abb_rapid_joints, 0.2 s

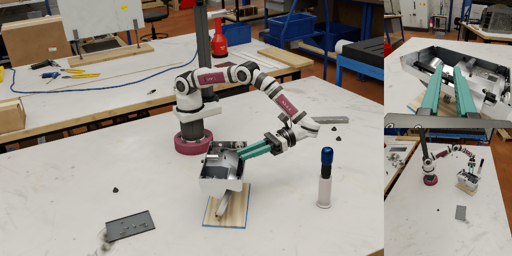R joints -28 68 62 -116 138 -96, 451 4 186, -5 -99 -13, -100 5 0, 19. Camera 1382 -471 818, -85 29 -45, 37 92 -10
MoveAbsJ [-27.8,68.0,61.8,-115.5,137.7,-96.2], vmax, fine, tool0;
g_MoveTo 18.9;

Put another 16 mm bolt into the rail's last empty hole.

MoveAbsJ [-28.1,67.8,61.3,-116.3,138.8,-97.6], vmax, fine, tool0;
